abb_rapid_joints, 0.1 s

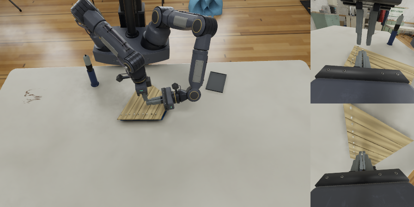R joints -25 60 12 67 -23 63 -51, 526 98 131, -1 14 -99, -100 -9 0, 14. L joints 26 62 7 84 56 71 35, 525 111 87, 9 -98 -15, -100 -9 0, 2. Torso joints 478. Base. Camera 1290 173 1011, -63 -2 -77, 1 100 -4
T_ROB_R: MoveAbsJ [-24.6,60.0,12.1,66.8,-23.0,62.8,-51.4], vmax, fine, tool0;
T_ROB_R: g_MoveTo 14.2;
T_ROB_L: MoveAbsJ [25.7,61.6,7.1,83.6,56.0,71.2,35.5], vmax, fine, tool0;
T_ROB_L: g_MoveTo 1.6;
Set_torso [478.1];
Set_base [0.0,0.0,0.0];

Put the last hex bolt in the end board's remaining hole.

T_ROB_R: MoveAbsJ [-24.7,60.4,12.1,66.8,-23.1,62.3,-51.3], vmax, fine, tool0;
T_ROB_L: MoveAbsJ [25.7,61.7,7.1,83.5,56.0,71.3,35.5], vmax, fine, tool0;
T_ROB_L: g_MoveTo 0.2;
Set_base [0.0,-0.2,0.0];
